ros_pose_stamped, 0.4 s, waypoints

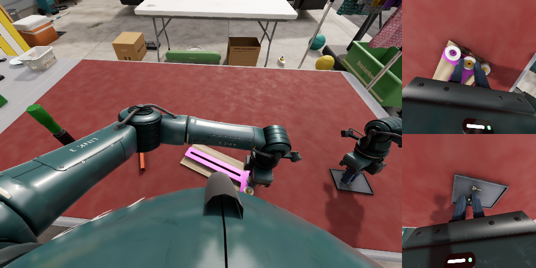R 387 -470 782, -22 -10 -97, 41 -91 0, 15. L 349 -140 798, 0 0 -100, -100 8 0, 24. Base. Camera 105 7 1316, 63 6 -78, 10 -100 0
right_pose: {position: {x: 0.3874, y: -0.4697, z: 0.7820}, orientation: {x: 0.970, y: 0.211, z: -0.120, w: 0.026}}
right_gripper: {position: 0.0153}
left_pose: {position: {x: 0.3488, y: -0.1405, z: 0.7981}, orientation: {x: -0.678, y: 0.735, z: -0.003, w: 0.000}}
left_gripper: {position: 0.0242}
base: {forward: 0.0000, left: 0.0000, turn_left: 0.000}

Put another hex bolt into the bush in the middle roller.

right_pose: {position: {x: 0.3874, y: -0.4697, z: 0.7770}, orientation: {x: 0.970, y: 0.211, z: -0.119, w: 0.026}}
left_pose: {position: {x: 0.3486, y: -0.1405, z: 0.7977}, orientation: {x: -0.678, y: 0.735, z: -0.003, w: 0.000}}
base: {forward: 0.0000, left: -0.0001, turn_left: 0.000}
